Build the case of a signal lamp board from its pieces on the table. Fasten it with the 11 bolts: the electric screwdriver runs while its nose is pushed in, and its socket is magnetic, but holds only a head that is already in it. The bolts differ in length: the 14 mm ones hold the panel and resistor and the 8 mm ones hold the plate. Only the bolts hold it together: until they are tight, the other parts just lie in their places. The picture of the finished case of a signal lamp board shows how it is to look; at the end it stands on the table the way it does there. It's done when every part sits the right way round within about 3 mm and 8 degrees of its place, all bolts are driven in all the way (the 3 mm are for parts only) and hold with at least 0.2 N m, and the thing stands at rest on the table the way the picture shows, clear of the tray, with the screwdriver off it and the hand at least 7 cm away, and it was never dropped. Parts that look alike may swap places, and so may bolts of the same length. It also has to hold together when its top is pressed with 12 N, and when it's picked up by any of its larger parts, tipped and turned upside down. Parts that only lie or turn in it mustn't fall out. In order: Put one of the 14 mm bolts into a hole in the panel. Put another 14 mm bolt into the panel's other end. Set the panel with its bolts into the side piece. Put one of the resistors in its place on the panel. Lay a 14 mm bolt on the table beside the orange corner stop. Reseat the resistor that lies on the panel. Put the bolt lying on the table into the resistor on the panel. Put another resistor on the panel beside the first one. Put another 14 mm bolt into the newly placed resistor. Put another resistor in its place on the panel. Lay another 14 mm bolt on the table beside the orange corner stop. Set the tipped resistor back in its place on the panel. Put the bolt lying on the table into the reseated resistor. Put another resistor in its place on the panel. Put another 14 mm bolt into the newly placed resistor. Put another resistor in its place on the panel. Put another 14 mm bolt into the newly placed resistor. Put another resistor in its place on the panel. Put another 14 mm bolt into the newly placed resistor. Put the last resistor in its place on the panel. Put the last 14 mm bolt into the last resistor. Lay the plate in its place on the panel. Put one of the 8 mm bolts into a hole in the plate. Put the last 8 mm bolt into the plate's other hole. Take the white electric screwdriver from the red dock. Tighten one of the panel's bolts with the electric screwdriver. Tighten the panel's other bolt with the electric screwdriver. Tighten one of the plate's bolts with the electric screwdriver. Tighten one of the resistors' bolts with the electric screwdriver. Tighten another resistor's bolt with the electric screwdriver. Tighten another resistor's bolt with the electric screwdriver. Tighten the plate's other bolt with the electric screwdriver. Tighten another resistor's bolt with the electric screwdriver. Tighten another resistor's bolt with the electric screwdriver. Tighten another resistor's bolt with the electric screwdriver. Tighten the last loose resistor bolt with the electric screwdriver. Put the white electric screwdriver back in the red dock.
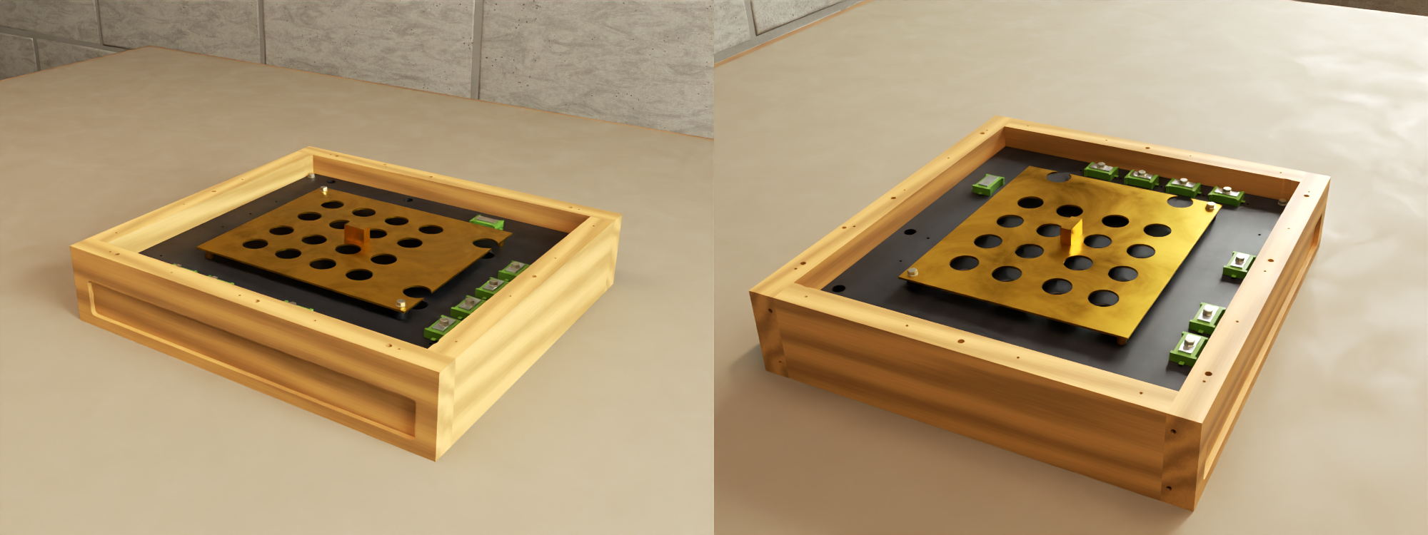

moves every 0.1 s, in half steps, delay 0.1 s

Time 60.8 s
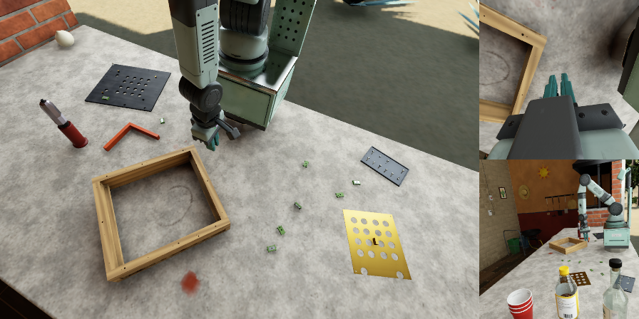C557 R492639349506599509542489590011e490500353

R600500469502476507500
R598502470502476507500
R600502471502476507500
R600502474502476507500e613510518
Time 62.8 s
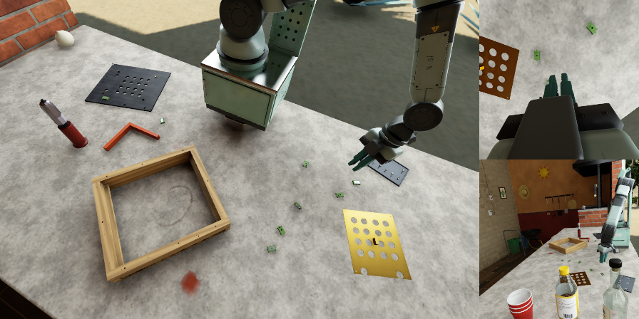C557 R605644338474596491456496590011e587524385

R601518525493476504500
R598518528493478504500
R587522528494480503500e521552515
R571524524494484500500
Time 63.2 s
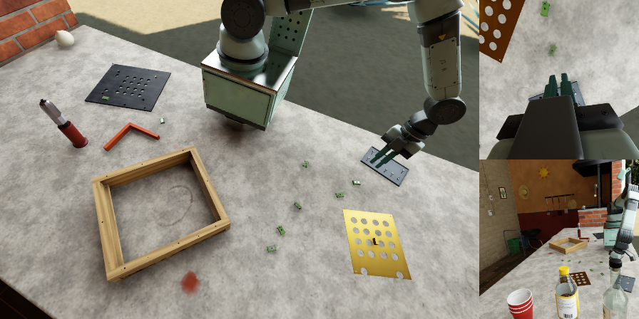C557 R626647344473595483441498581011e594537393

R554522519496488499500e511538503
R531518514497492500500
R516512507
R509508506500498500500
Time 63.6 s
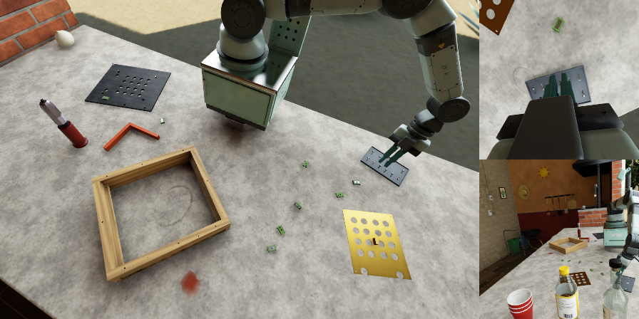C557 R636652348474594478435500576011e597545394

hold
R501500499
hold
hold
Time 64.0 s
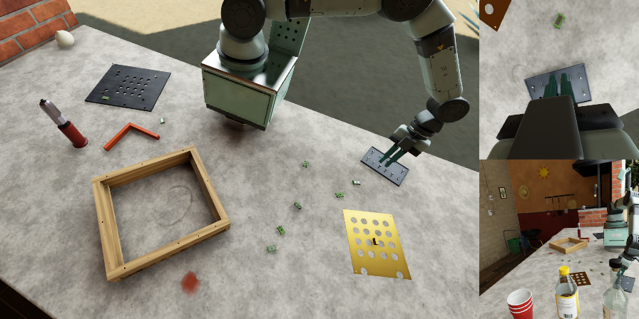C557 R637652348474594478435500576011e597547394

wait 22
Re497496492
Re495494485
Re494494480
hold
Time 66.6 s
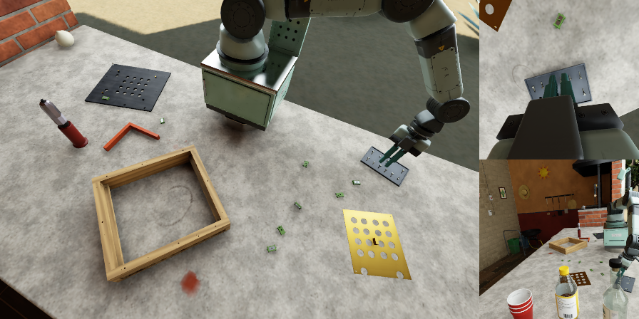C557 R637652348474594478435500576011e597546392

R500504500494500506500e501510499
R500506503489500512500
R500508503488500516500
R501508501488500516500e510542513
